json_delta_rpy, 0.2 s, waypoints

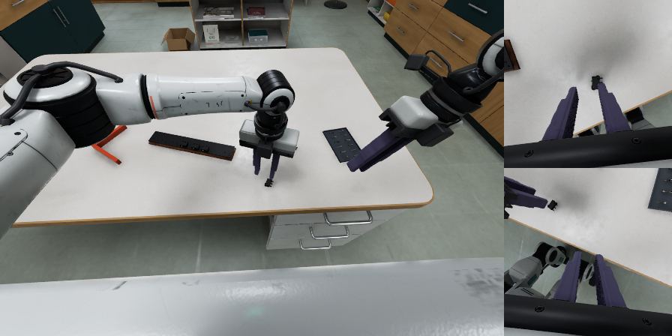R 379 -263 167, 0 33 -94, 17 -93 -33, 22. L 441 -57 61, 0 1 -100, -34 -94 -1, 33. Base. Camera 141 -4 529, 56 -3 -83, -5 -100 0

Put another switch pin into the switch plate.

{"right": {"position": {"x": 0.1, "y": 0.2, "z": 0.0}}, "left": {"position": {"x": -7.1, "y": -13.4, "z": -10.6}, "rotation": {"roll": -0.5, "pitch": -0.1, "yaw": -5.4}}}
